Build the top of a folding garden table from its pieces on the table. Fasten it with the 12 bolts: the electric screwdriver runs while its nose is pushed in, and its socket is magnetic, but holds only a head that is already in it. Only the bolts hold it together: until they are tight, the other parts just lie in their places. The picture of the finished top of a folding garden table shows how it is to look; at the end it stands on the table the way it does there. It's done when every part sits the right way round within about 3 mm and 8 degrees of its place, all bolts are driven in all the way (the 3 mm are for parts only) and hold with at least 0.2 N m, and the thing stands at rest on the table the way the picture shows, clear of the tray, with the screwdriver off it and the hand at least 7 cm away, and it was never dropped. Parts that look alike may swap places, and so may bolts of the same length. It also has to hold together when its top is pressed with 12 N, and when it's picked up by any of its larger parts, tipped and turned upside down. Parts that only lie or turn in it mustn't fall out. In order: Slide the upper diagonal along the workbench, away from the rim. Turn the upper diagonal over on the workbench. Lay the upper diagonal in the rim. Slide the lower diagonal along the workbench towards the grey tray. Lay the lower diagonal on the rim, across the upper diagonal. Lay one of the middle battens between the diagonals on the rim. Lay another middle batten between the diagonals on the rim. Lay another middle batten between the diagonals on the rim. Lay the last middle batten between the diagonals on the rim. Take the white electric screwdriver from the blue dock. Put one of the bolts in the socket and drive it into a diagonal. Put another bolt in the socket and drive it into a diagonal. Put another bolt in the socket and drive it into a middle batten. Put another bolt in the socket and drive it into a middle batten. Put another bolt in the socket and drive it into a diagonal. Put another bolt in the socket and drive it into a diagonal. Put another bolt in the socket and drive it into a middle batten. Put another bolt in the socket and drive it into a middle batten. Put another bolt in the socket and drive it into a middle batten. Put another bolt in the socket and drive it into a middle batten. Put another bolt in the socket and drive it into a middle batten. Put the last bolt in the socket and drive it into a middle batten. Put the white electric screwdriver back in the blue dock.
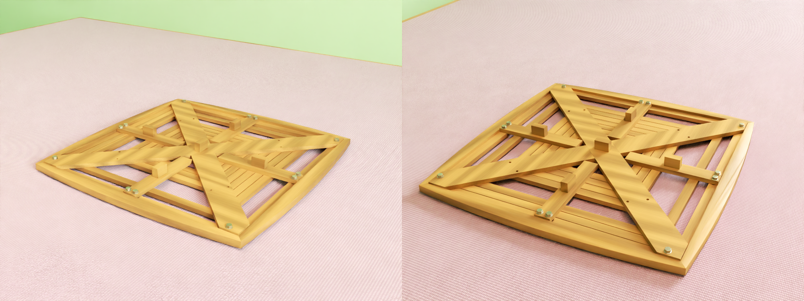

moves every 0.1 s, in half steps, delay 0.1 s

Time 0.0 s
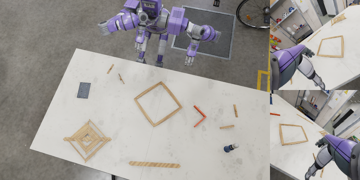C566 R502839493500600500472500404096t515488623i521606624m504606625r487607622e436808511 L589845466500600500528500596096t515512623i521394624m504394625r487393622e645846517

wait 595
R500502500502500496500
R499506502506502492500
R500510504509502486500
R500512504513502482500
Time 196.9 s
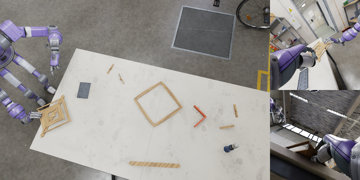C566 R289919382600494496494400501004t515537625i521555626m504556626r488558622e201906422 L325878468499598479508521597000t532422595i529390622m506460564r490462559e305872561

Rt501514495i499491496m500497498r500491500
Rt502525490i498486494m500494497
Rt503531485i498483492m500492496r501494497
Rm501493497r501492496
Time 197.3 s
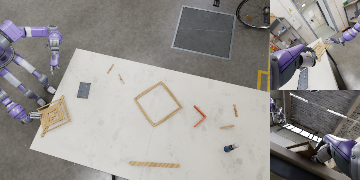C566 R289919382600494496494400501000t515538625i520553626m504554625r487553624e201906422 L325878468499598479508521597000t532422595i529390622m506460564r490462559e305872561

Rt504530486
Rr501493497
Rr502492496
hold
hold
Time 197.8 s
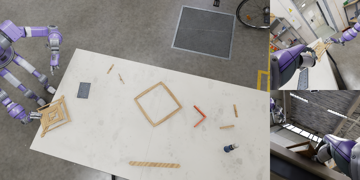C566 R289919382600494496494400501000t515539625i519553625m504553625r486553623e201906422 L325878468499598479508521597000t532422595i529390622m506460564r490462559e305872561

hold
hold
Rm500494497
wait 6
Rr502491496
Rm500494498
hold
hold
hold
hold
Rm500495497
hold
hold
Ri501484493r502491495
hold
Rt503529487i499485494
Rt502530486i493488495m500496498r502492496
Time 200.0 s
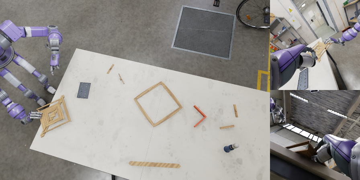C566 R289919382600494496494400501000t516538625i528551625m504553625r487552622e201906422 L325878468499598479508521597000t532422595i529390622m506460564r490462559e305872561

hold
Rt503530486i495486494r501492496
Ri497484493m501495498r501492496
hold
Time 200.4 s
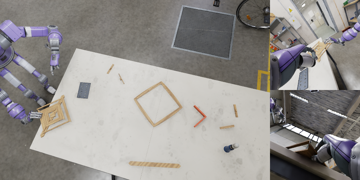C566 R289919382600494496494400501000t515539625i523553626m503554625r487553622e201906422 L325878468499598479508521597000t532422595i529390622m506460564r490462559e305872561

hold
Ri501483493
hold
Ri503483492
hold
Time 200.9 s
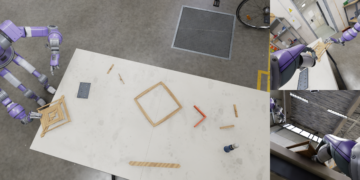C566 R289919382600494496494400501000t515539625i517553626m504554625r488553622e201906422 L325878468499598479508521597000t532422595i529390622m506460564r490462559e305872561

Ri502483493
Rt502529486i498486494
hold
Ri502483492r501492496
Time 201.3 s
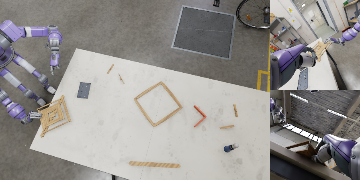C566 R289919382600494496494400501000t515539625i518553626m504554625r488553622e201906422 L325878468499598479508521597000t532422595i529390622m506460564r490462559e305872561

Ri499484493
Rt502529487
hold
Ri497486494
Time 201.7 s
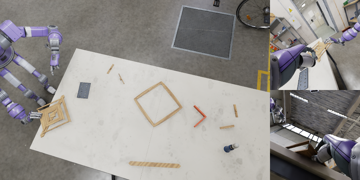C566 R289919382600494496494400501000t515539625i523553626m504554625r487553622e201906422 L325878468499598479508521597000t532422595i529390622m506460564r490462559e305872561

hold
hold
Ri497485493
hold
Rt503529486i499484493
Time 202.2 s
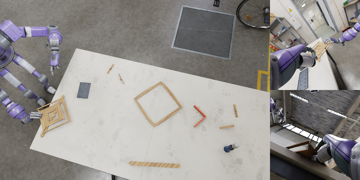C566 R289919382600494496494400501000t515539625i519553626m504554625r487553622e201906422 L325878468499598479508521597000t532422595i529390622m506460564r490462559e305872561

Ri502483493
hold
Rt503529487i500484493
hold
Ri502483492
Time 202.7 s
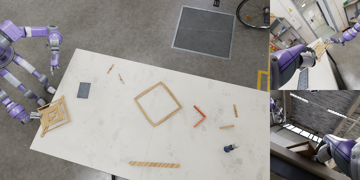C566 R289919382600494496494400501000t515539625i516553625m504554625r487553622e201906422 L325878468499598479508521597000t532422595i529390622m506460564r490462559e305872561

Ri503482492
R501496498m500496498
R499488497i503483493
R500484500i500485493
R500482500i500484493
